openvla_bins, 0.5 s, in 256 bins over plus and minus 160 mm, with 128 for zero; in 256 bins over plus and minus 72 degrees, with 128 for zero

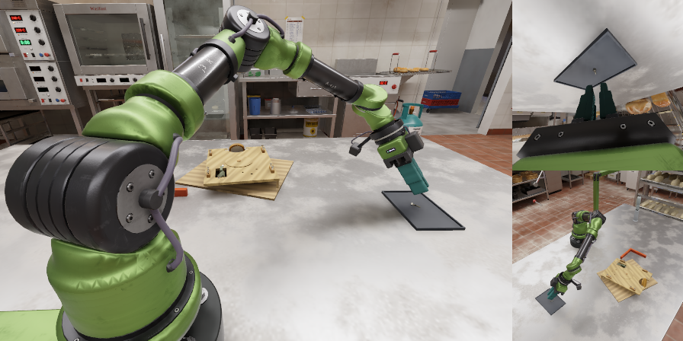R 360 34 524, 51 86 1, 58 -35 73, 13. Camera 314, -1 -90 -43

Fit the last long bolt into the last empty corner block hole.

128 143 135 128 129 128 35
